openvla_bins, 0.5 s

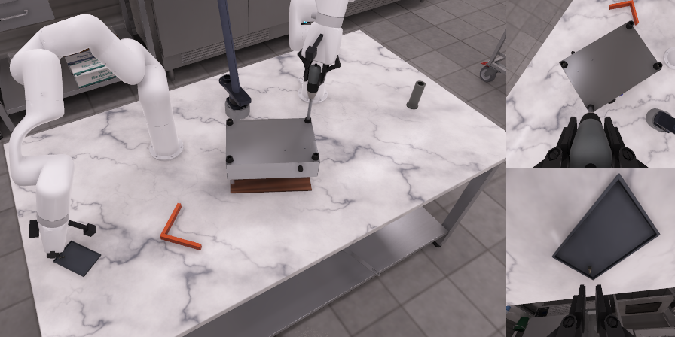R -570 229 1118, -33 70 64, 30 71 -63, 13. L 186 -283 1190, -17 84 51, -87 -37 32, 36. Camera 1049, 0 -66 -75

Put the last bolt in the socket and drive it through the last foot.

128 128 128 128 128 128 37 129 121 121 128 128 128 0
